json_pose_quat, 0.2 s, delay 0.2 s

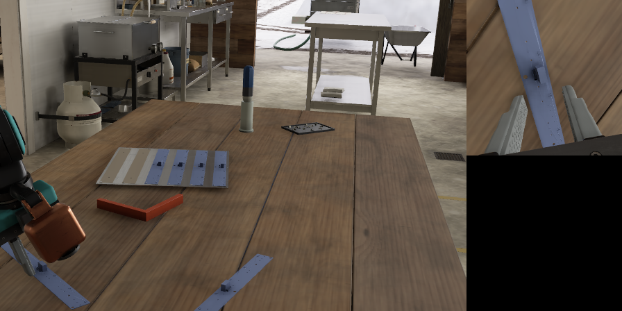R 530 -602 32, 24 20 -95, 74 59 31, 40. Base. Camera 793 -1556 502, 5 96 -29, 100 -4 3
{"arm": {"position": [0.530, -0.602, 0.032], "rotation": [0.068, 0.427, 0.890, 0.143], "gripper": 0.040}, "base": [0.000, 0.000, 0.000]}

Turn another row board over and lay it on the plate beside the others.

{"arm": {"position": [0.529, -0.597, 0.044], "rotation": [0.045, 0.333, 0.933, 0.129]}}
